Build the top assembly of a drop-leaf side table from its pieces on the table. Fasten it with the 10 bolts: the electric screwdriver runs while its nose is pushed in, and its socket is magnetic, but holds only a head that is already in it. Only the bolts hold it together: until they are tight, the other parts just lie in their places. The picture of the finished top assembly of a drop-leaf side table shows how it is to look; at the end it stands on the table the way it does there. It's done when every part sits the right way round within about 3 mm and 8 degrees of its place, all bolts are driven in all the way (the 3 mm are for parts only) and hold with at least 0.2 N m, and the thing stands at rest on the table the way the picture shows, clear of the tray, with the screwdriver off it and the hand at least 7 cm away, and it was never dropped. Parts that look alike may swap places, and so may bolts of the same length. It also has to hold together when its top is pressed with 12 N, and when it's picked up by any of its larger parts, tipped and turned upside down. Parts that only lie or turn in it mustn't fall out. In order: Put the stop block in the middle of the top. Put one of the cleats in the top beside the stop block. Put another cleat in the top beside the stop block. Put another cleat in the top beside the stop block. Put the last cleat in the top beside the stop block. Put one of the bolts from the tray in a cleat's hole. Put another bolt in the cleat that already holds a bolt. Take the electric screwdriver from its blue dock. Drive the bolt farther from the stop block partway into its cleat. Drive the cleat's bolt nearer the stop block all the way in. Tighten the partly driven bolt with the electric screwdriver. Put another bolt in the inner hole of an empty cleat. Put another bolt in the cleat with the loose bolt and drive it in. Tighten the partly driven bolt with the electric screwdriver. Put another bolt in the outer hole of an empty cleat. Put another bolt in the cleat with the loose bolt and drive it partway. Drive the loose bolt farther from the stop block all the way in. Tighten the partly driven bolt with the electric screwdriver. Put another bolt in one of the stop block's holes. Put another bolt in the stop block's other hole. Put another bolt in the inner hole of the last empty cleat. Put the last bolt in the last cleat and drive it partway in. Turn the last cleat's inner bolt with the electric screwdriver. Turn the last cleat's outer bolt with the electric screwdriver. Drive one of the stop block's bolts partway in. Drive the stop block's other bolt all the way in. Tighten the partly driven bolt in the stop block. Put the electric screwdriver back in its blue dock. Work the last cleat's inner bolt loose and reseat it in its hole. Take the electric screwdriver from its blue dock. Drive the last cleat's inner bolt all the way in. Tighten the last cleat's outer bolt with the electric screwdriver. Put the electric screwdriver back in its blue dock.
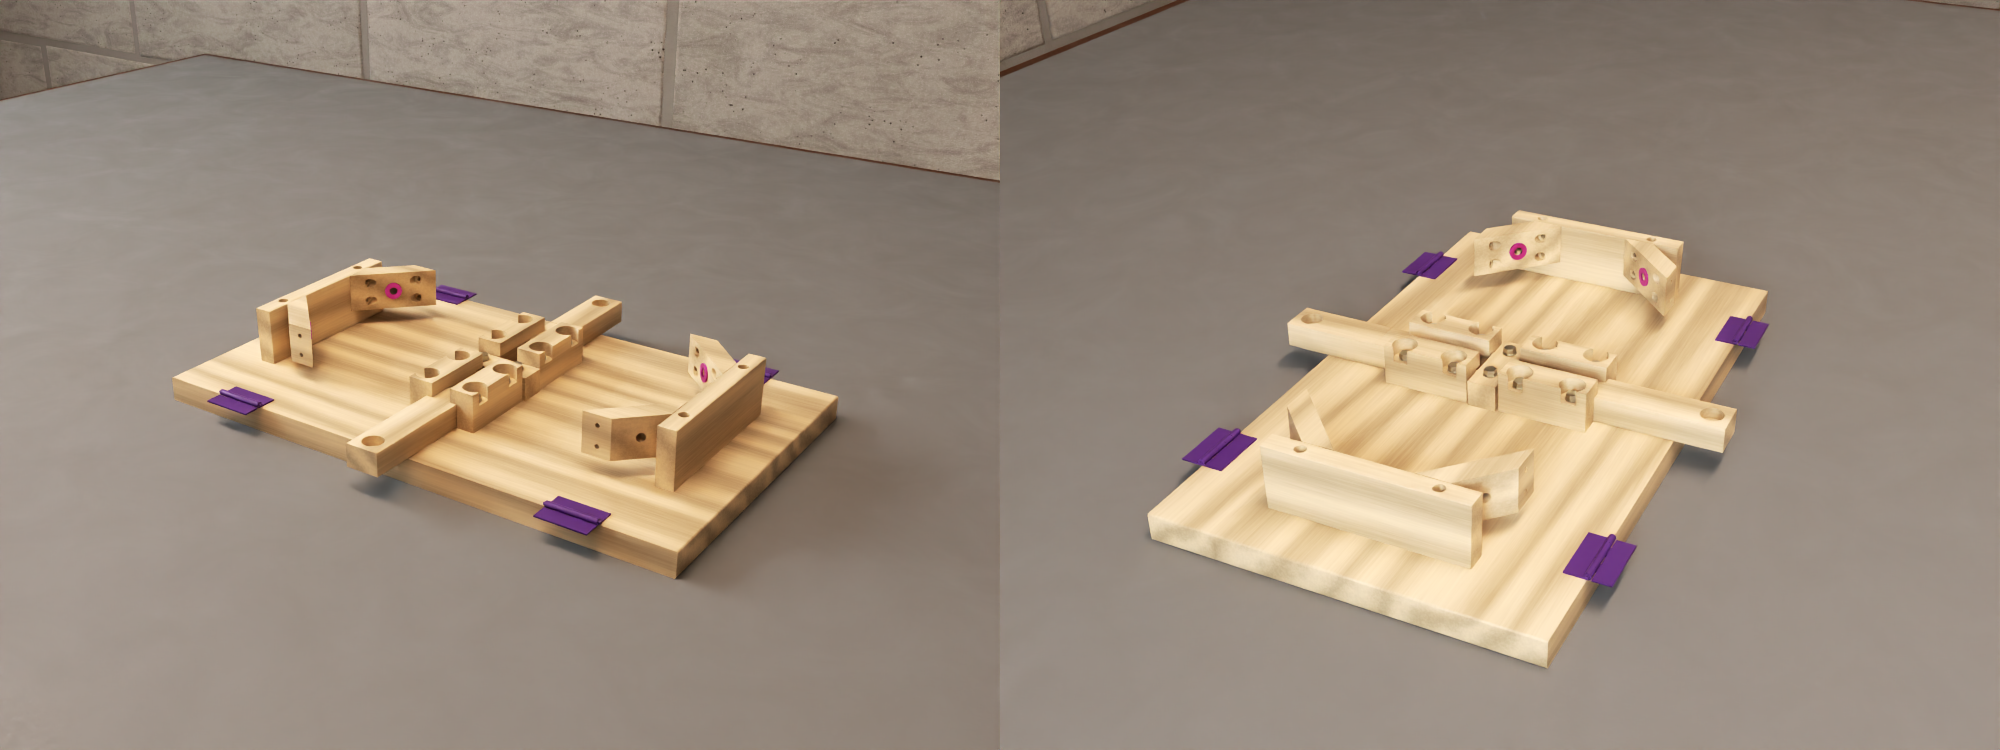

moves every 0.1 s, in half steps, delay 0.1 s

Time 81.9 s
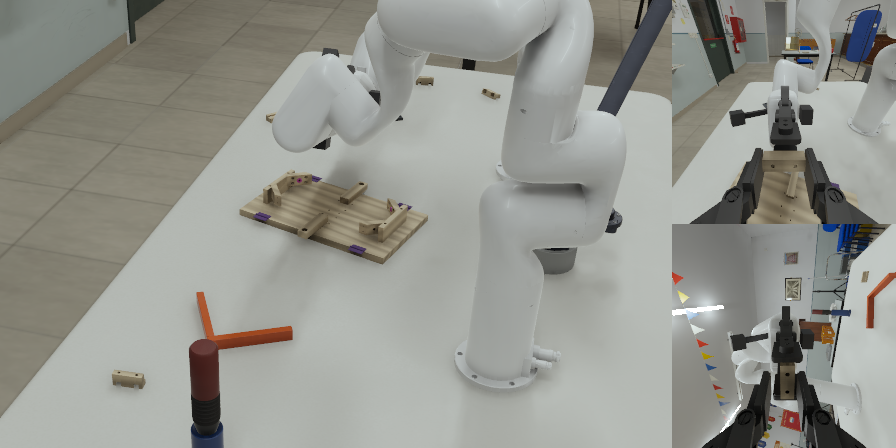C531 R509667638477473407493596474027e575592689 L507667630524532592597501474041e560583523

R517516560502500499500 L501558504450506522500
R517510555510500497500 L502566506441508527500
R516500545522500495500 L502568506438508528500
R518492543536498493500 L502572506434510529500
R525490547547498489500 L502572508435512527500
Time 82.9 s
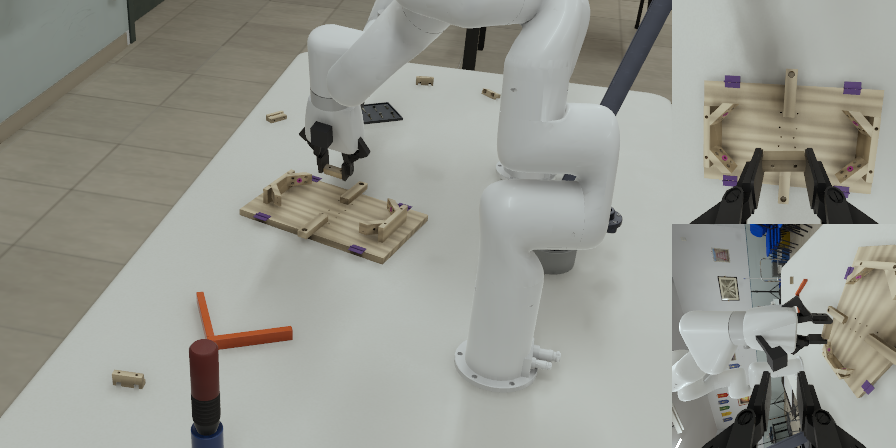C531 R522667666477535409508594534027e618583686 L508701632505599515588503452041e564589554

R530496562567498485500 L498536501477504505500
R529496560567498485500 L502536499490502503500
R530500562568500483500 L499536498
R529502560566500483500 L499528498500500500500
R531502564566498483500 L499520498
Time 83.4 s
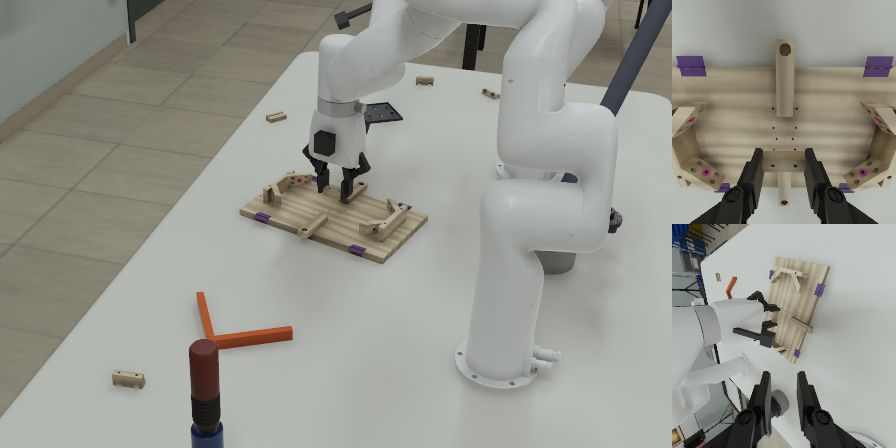C531 R530667683486584448521554582027e635588678 L508711632501600499586499449041e564594563

R531506559564498482500
R530510556562498483500 L500504500
R525512547552498486500 L500500500
R519510540543498489500
R512506526529500491500
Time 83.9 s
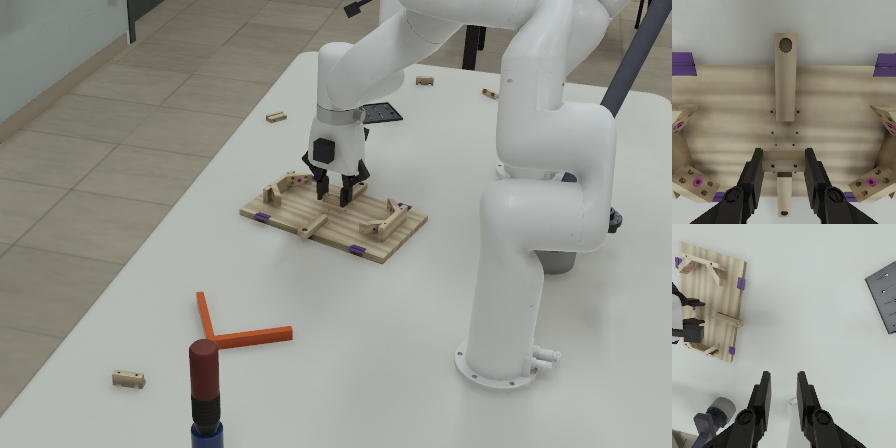C531 R537669696497599489524511596027e640590670 L508712632501600499586499449041e564594563

R508504512517500495500 L500500500
R503504503
hold
R502502499
hold
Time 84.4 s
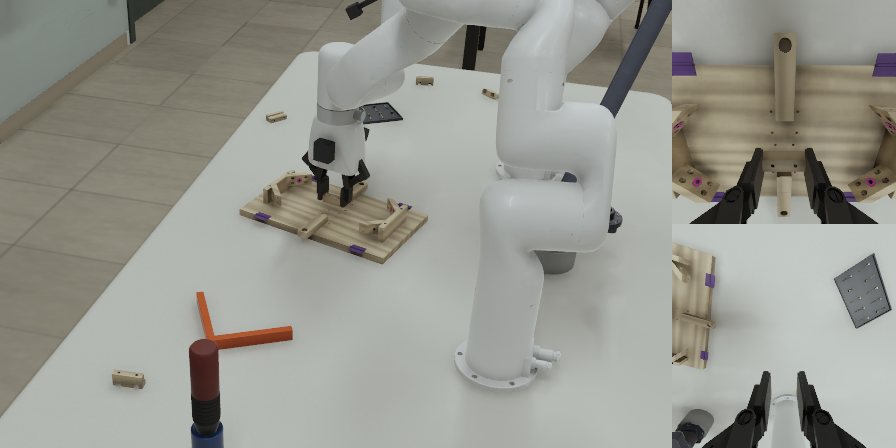C531 R538669699500600500524500597027e640591669 L508712632501600499586499449041e564594563

hold
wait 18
L500502500
L500504500
L500510500
L501514502
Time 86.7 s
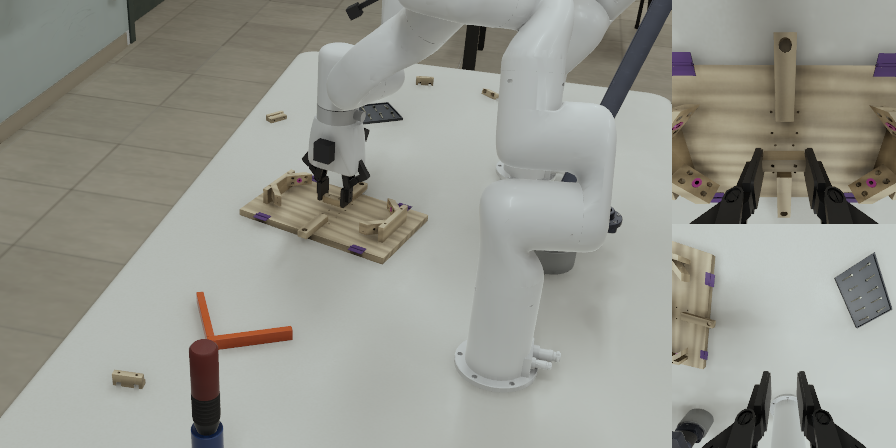C531 R538669699500600500524500597027e640591669 L508712632501600499586499449041e564594564

L500516500
L500514500
L500514500
L502512499
L502506499
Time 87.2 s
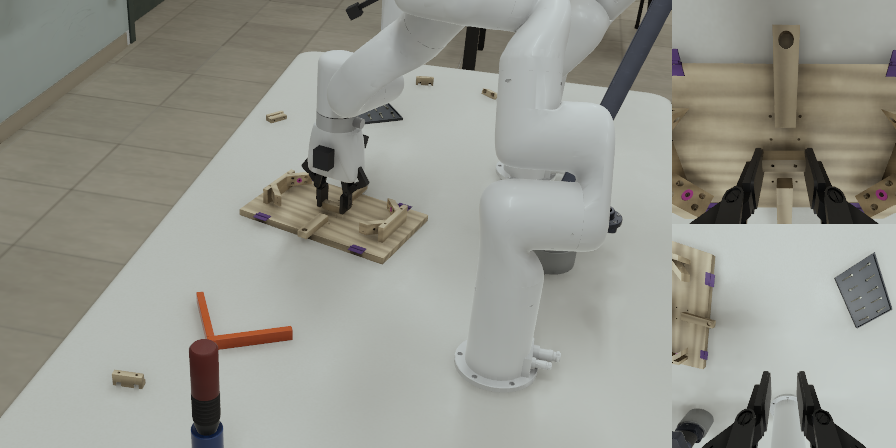C531 R538669699500600500524500597027e640591669 L508717632501600499586499449041e564596566

hold
hold
hold
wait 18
L500502500500500500514
L500502500500500500509
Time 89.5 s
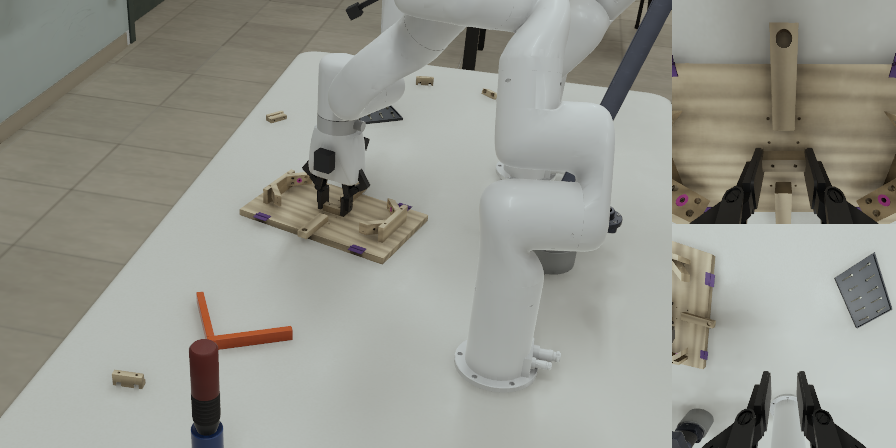C531 R538669699500600500524500597027e640591669 L508717632501600499586499449042e564596566

hold
hold
hold
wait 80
R498500501500500500508 L500498500
R495502504500498500500 L500496500
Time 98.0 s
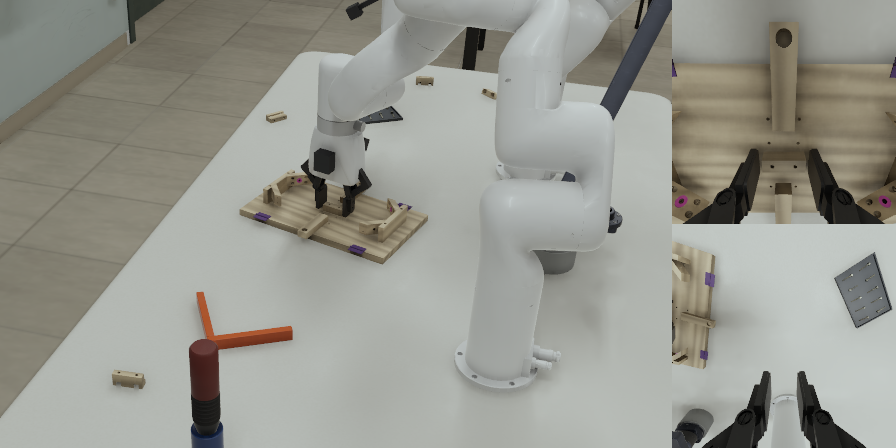C531 R538669699500600500524500597027e640591669 L508717632501600499586499449051e564596566

R488504508500494500500 L500490500
R474508519500490500500 L500476500
R457510530500482500500 L500462500
R438516543500474500500 L500448500
R422522552500468500500 L503438501e507482468
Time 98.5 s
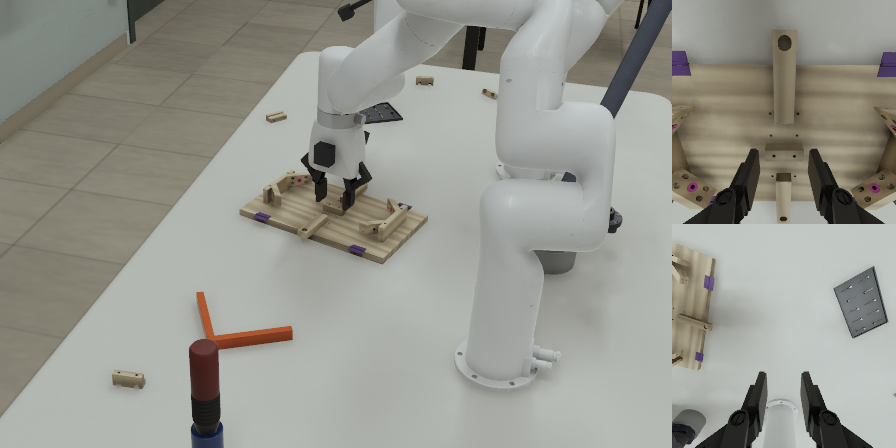C531 R531671704500600500514500599035e629586674 L508711632501600500586499449051e564593561

R414532559500466500500 L499432503
R410538562501466502500 L501436502
R414546561501464502500 L500446500
R412550561501464502500 L501456502
R418550559501466502500 L500476500
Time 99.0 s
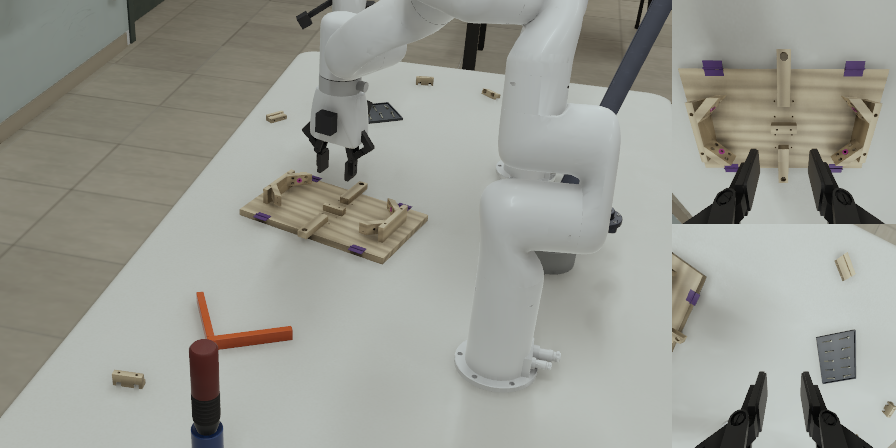C531 R510681719501600499483501599035e601583687 L508695632501600500586500449051e565589553

R414552561501466502500 L499486503
R417556557501468502500
R422558552501468502500 L500500500
R426560551503468501500
R429560547503470501500
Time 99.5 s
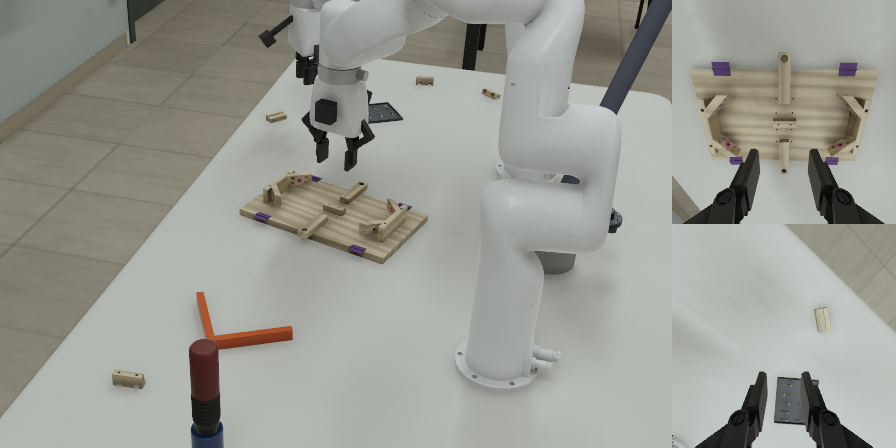C531 R487696735501600500452501588035e577592699 L508693632501600500586499449051e565589552

R439554540501474502500
R453544531501482502500
R467538523501488502500
R480536510501492502500
R492534507
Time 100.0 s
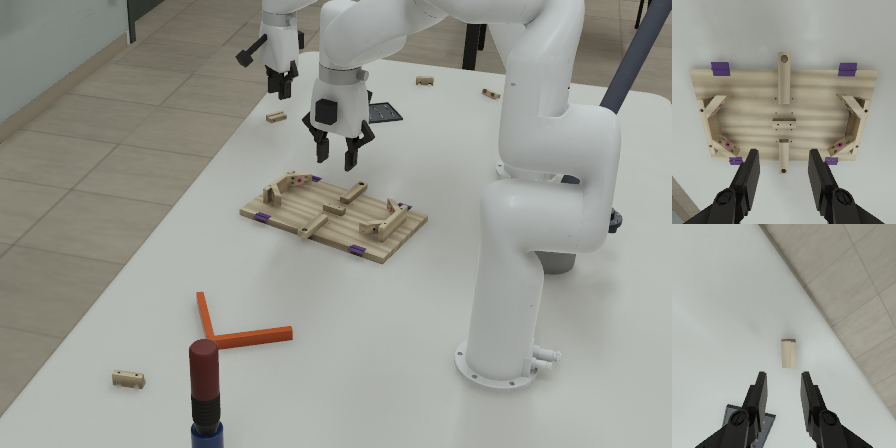C531 R476708742500600500439500579035e565602706 L508693632501600500586499449051e565589552

R498532501
R500522500
R500512500500500500500
hold
hold
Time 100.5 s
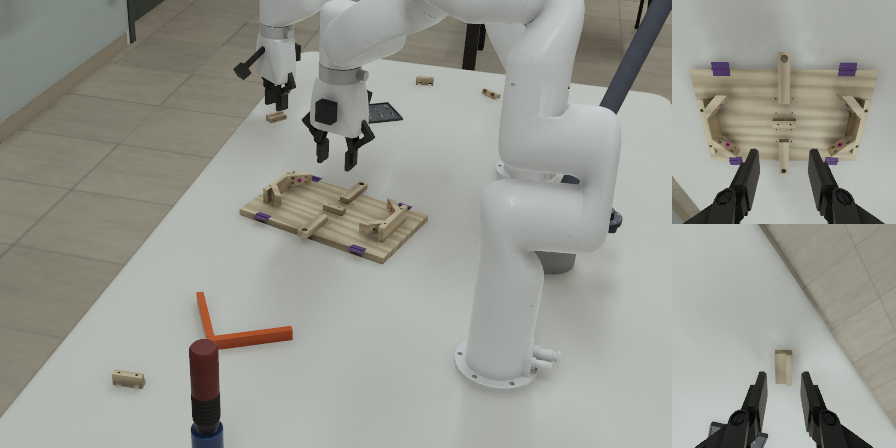C531 R475713743500600500439500579035e563604706 L508693632501600499586499449051e565589553

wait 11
R500502500
R500504500
R502510499
R501516497
R501524497
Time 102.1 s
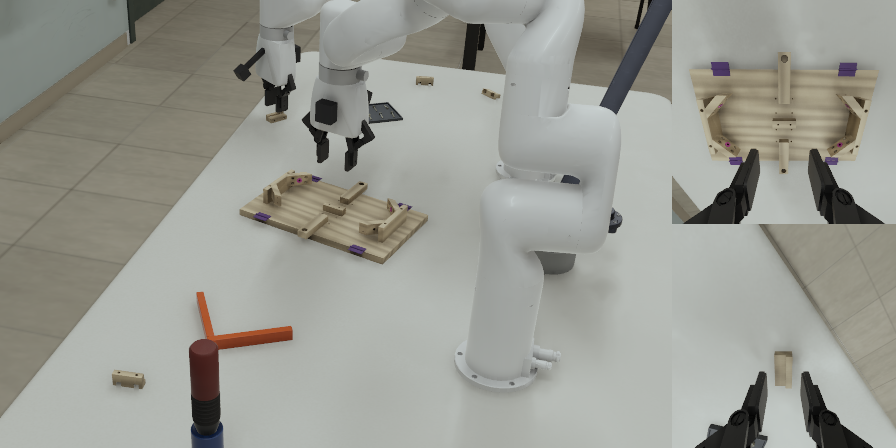C531 R475715742500600500439500579035e563605707 L508693632501600499586499449051e565589553

R501526497
R502524499
R501518502
R501514502
hold
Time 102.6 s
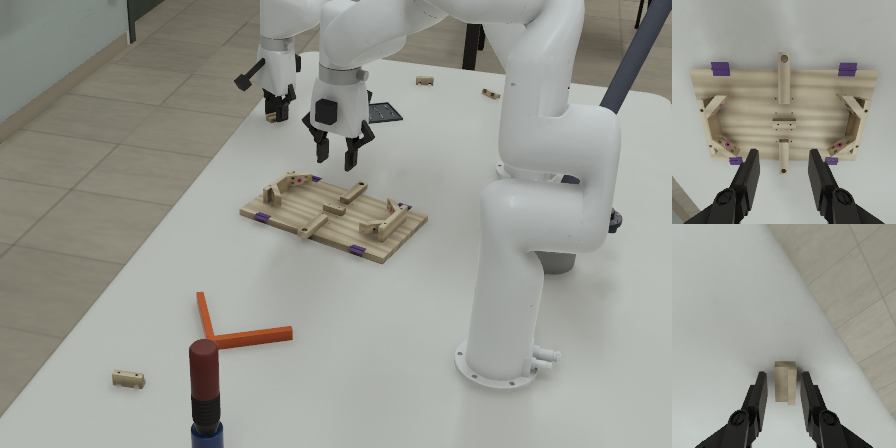C531 R476720742500600500439500579035e561607708 L508693632501600499586499449051e565589553

hold
R500500500500500500465
hold
hold
hold
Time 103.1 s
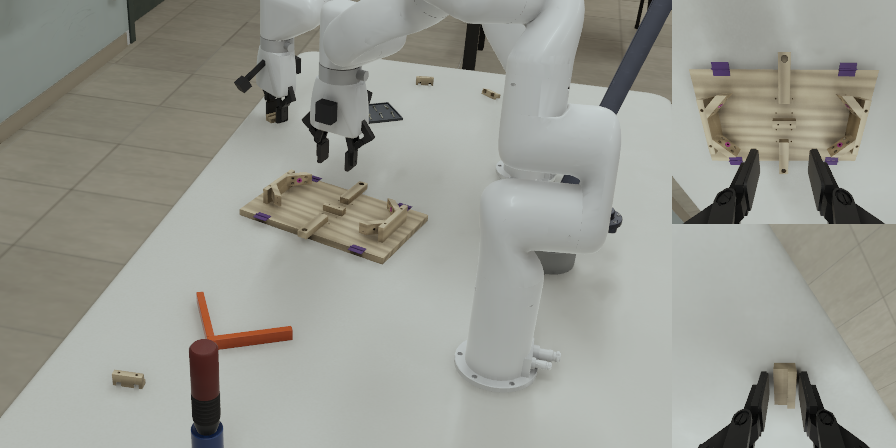C531 R476721742500600500439500579021e561607708 L508693632501600499586499449051e565589553

hold
hold
hold
hold
hold
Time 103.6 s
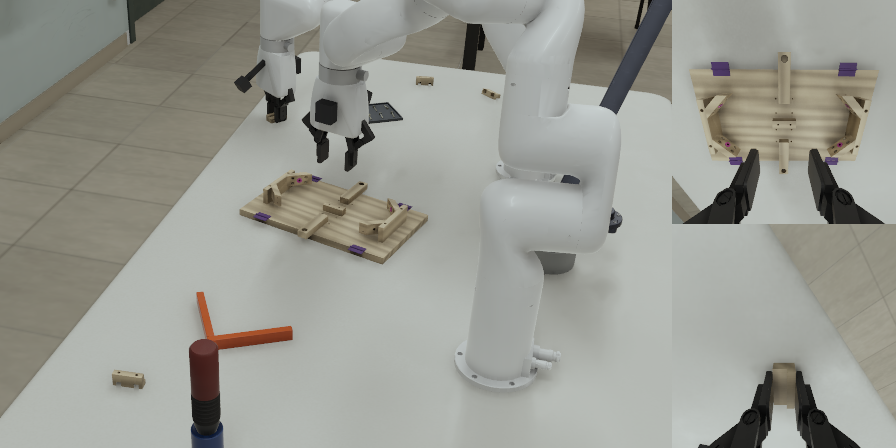C531 R476721742500600500439500579021e561607708 L508693632501600499586499449051e565589553

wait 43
R500498500
R500494500
R499484498
R500468500
R500456500
R501452497498504501500
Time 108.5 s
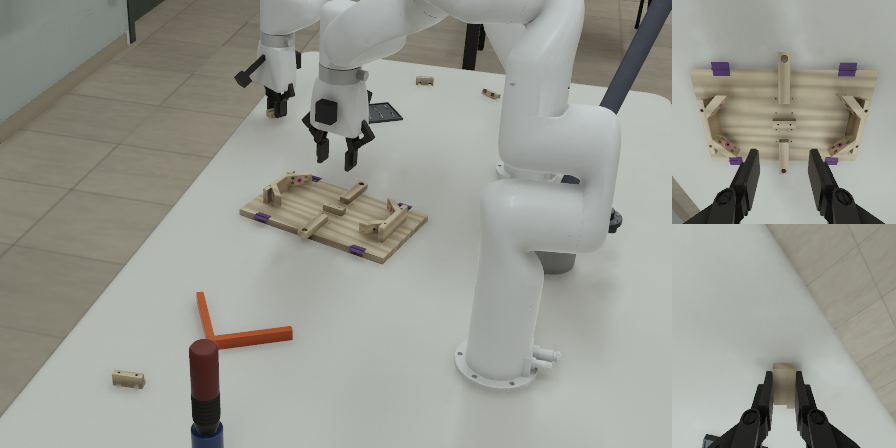C531 R476715742500600500439500579021e563604707 L508693632501600499586499449051e565589553

R503458489497512497500
R509466474494522494500
R510468457491534492500
R516470445490546488500
R520468431489556485500 L500500500500502500505
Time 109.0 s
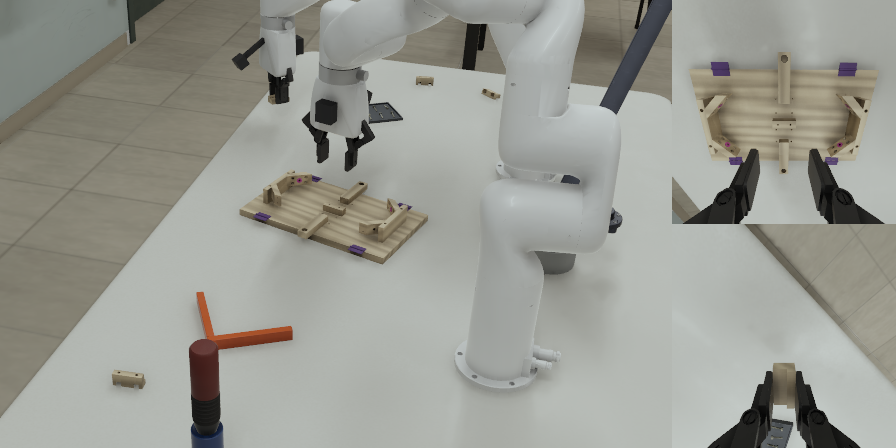C531 R478705734504600494460508591021e566600703 L508693632501600499586499449051e565589553

R521468426488558481500 L502498499
R522470424487560479500 L501496497502506499500
R522470424489560478500 L503492497505516503500
R522470424490560476500 L502488493506530506500
R522472424492560473500 L506478494507544508500
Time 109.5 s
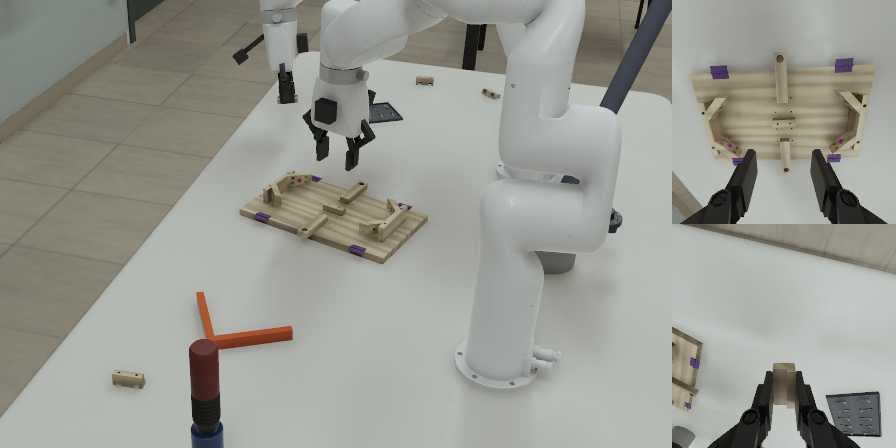C531 R484697713516596478521519596021e569597697 L509691631498600503577503436056e564587549

R523476426493560471500 L505472490508552512500
R521474428495558470500 L505470488511558513500
R521476426497556470500 L507470487509560514500
R521478428498558467500 L507468489507562517500
R523480428499556465500 L508468491508562518500
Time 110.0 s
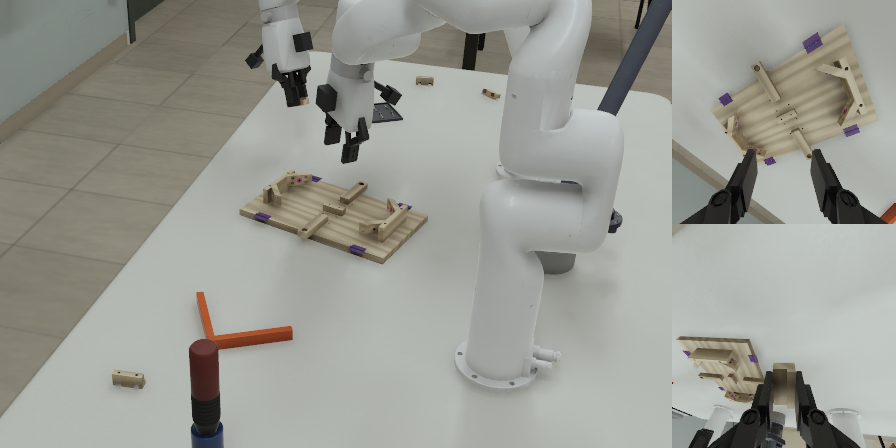C531 R490691694526590464570508571021e570595693 L511683628490598514532516407056e563584534

R523484428499554465500 L505472490507560521500
R522484424501554462500 L508472491505562522500e487498439
R521486426503552461500 L508472491503560522500
R521488426502552460500 L505470490503558524500
R521490428504550459500 L507472489502558527500
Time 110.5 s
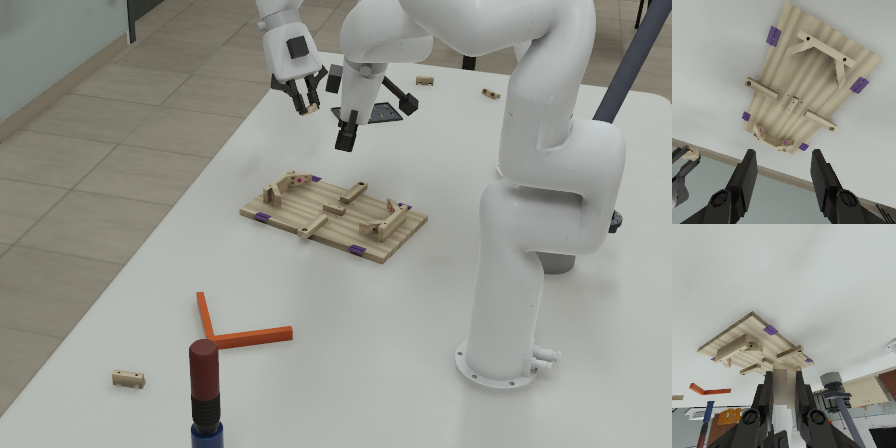C531 R495687676534581452592482535021e570595690 L512676626481595525481521404056e560584519

R521492428505548456500 L507472489500558527500
R521494426506546454500 L509474489498558528500
R523496428506546452500 L507474489499556530500
R523498426508544451500 L508476491499552530500
R520498424510544451500 L506482492498544526500
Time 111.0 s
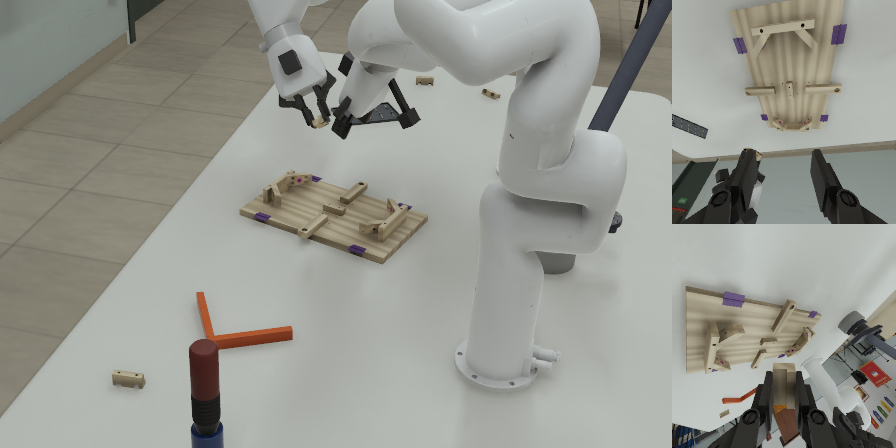C531 R501686655543567440580440491021e569595687 L515669623472588537429507430056e558586505

R520498423512542450500 L503492497496534520500
R520498429512538450500 L499506503498522513500
R520500431512534450500 L492522509498512507500
R521504435511530455500 L490532514
R515502447508524464500 L491534518
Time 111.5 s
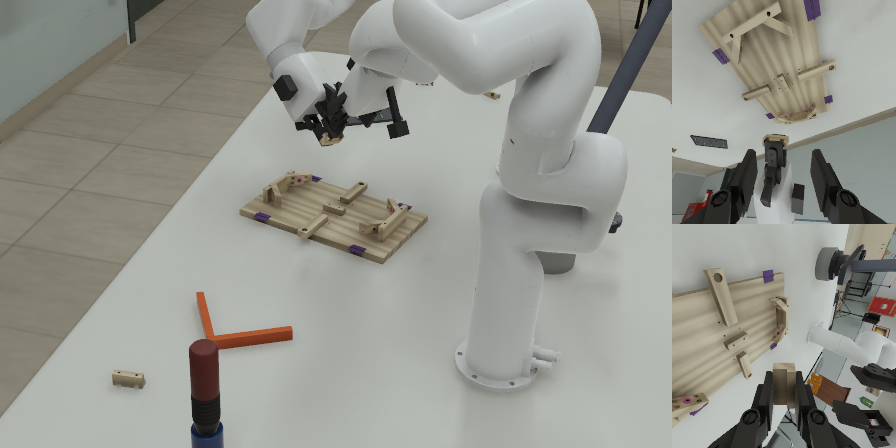C531 R506686637549554432541416463021e566597683 L513673625470587540419499441056e558586507

R509502463506518473500 L490528516503500501500
R505502477503510482500 L492518509
R502500487502504493500 L497510503
hold
hold
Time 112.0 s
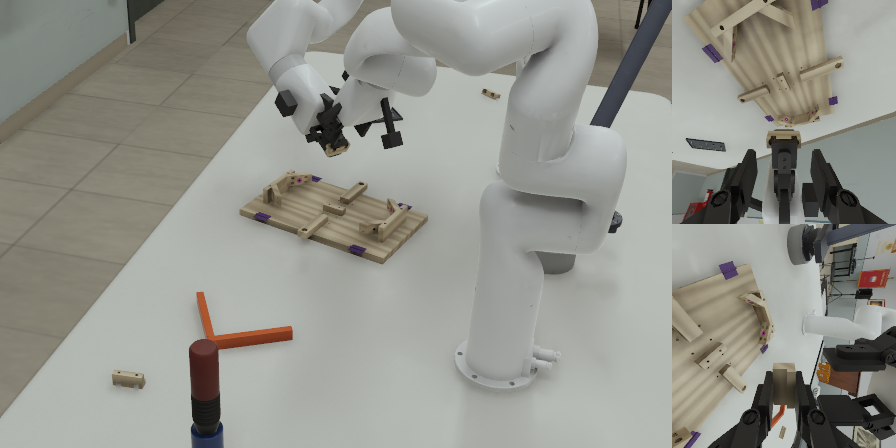C531 R507686633550550430529414459021e565598682 L512677626470586541419499441056e559584513

L500498500500500500500
hold
L501498502
hold
hold
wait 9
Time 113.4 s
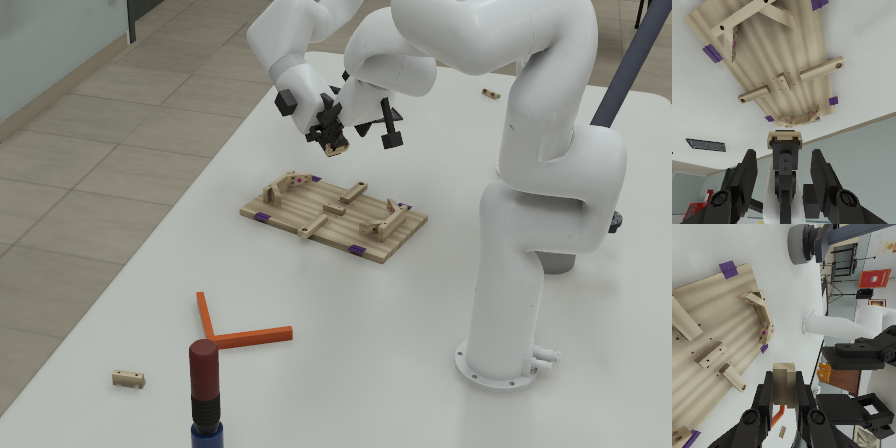C531 R507686633550551430530414459021e565598682 L512676626470586541419499441056e559584513

L498502501
L497506503
L495512506
L494516508
L494520508
L493522511
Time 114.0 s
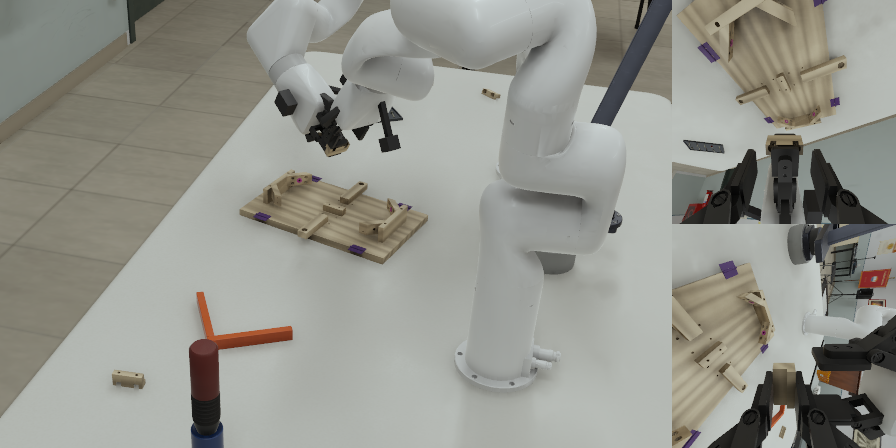C531 R507686633550551430530414459021e565598682 L511679628470586540419499441056e559584517

L492522509
L494516506498500501500
L497510505
hold
L498502501
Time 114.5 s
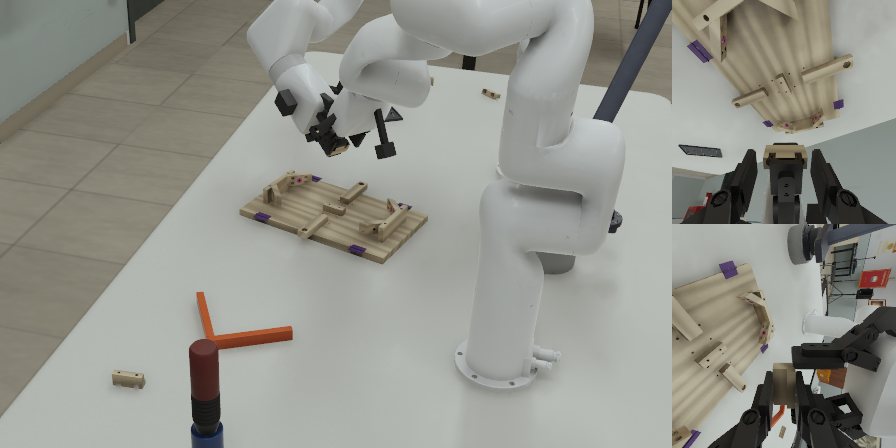C531 R507686633550551430530414459021e565598682 L510683630470587540419499441056e560583523

hold
L500502500500500500460
L500500500500500500460
L500500500500500500460
L500500500500500500460
L500500500500500500460
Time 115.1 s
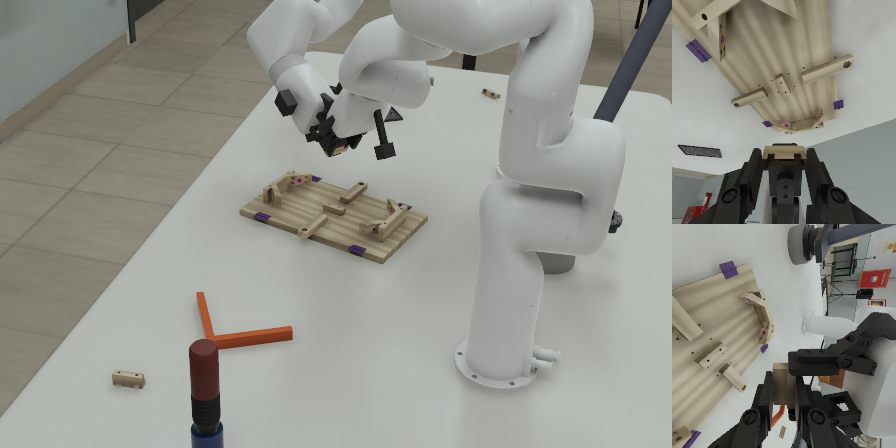C531 R507686633550551430530414459021e565598682 L510684630470587540419499441044e560583523

R500500500 L500500500500500500490
L500500500500500500490
L500500500500500500490
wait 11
R500500500499500498515
R500500500499500498512
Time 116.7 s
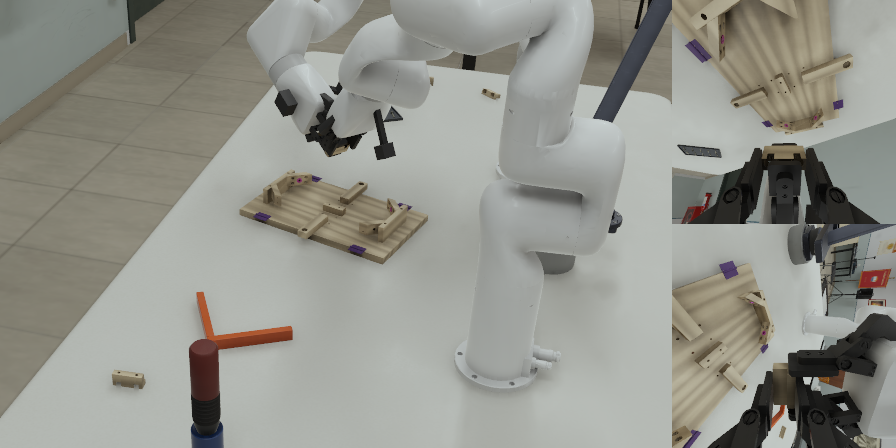C531 R507686633550551430530414459021e565598682 L510684630470587540419499441043e560583523

hold
hold
hold
hold
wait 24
R497496505 L502500499499500498500
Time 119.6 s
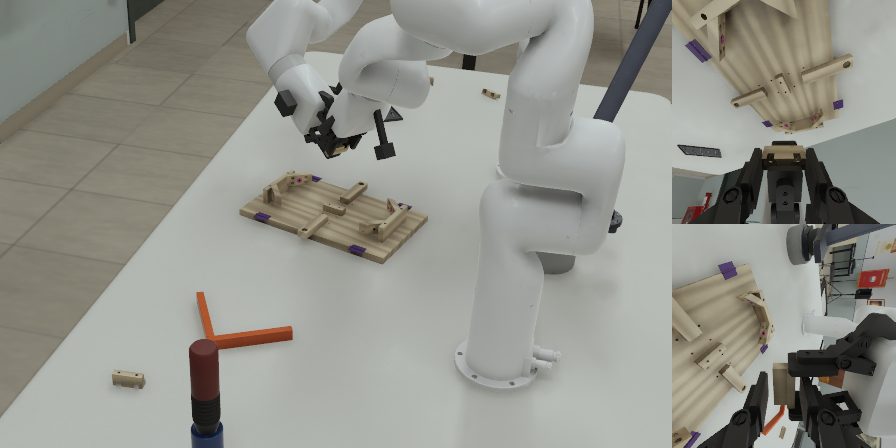C531 R507686633550550430529413459033e565598682 L510684630470587540419499441043e560583523

R493492511 L503502501497496497500
R481482525 L508510504491490492500
R474474538 L513518507486482488500
R471468547501502502500 L516530510479474481500
R478468549503500503500 L517540514473468475500
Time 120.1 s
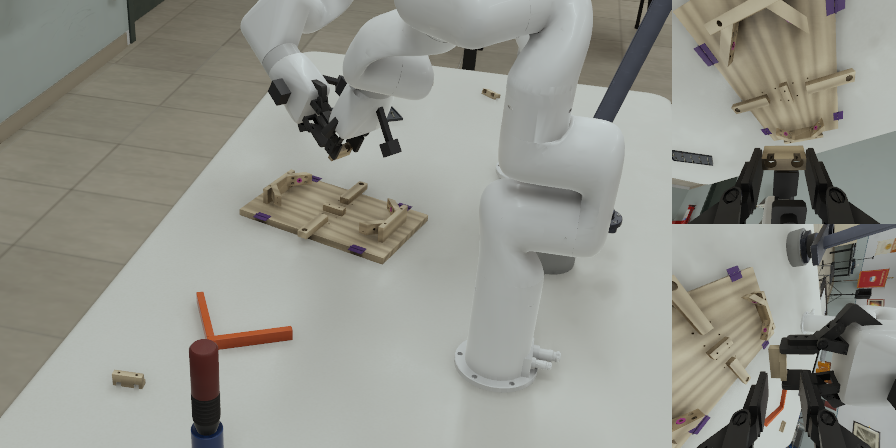C531 R502680641550551429529414459033e564599684 L512688631475594525429500430043e561583530

R495470550509500508500 L518552517470466470500
R512470553516500512500 L515556522473468469500
R534470561524500518500 L513556521478474471500
R549470570532498521500 L505548517484480476500e514534586
R558470585538500526500 L504542511491488484500
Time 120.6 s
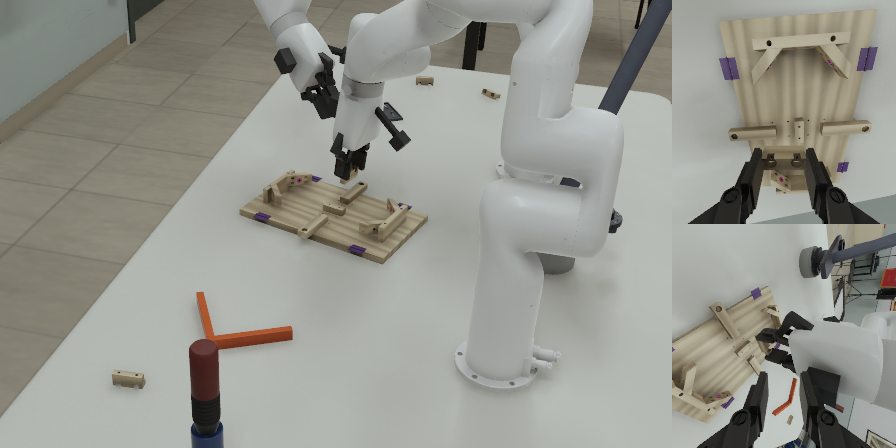C531 R507673656542567439539426445033e578590685 L515701636495600501446498416043e568590556

R564476585540500527500 L502536506495494491500
R566482588541500529500 L501530502
R565484593543498529500 L496526501
R562492592542498527500 L498518501
R561494594543500529500 L499512498
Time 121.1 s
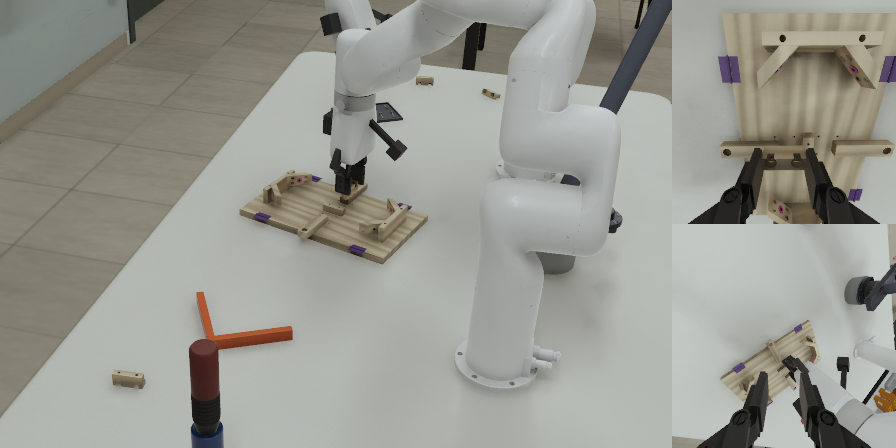C531 R524668678522592467553460425033e612583686 L516709636499600498448498414043e568594563

R563502587543500529500
R558504578540498527500
R548508565532498521500
R534510548524500516500
R522508529516500510500
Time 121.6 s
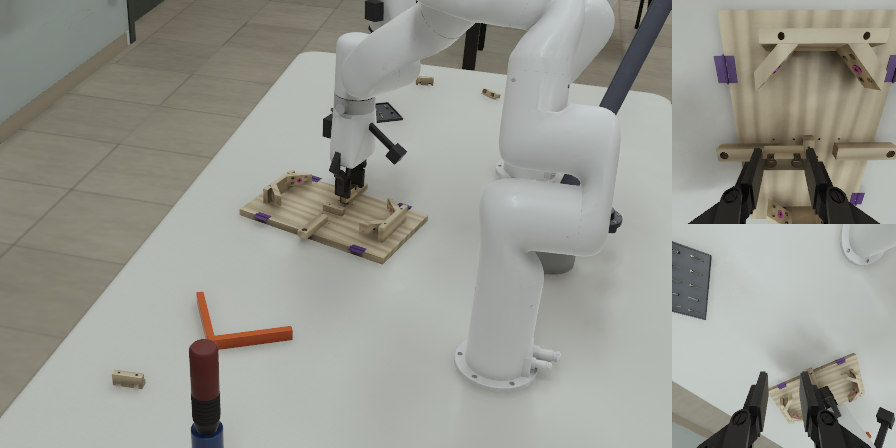C531 R537669697502600496558495419033e639589682 L515709636499600499449498414043e568594563

R509502514510500505500
R503502503
hold
hold
hold
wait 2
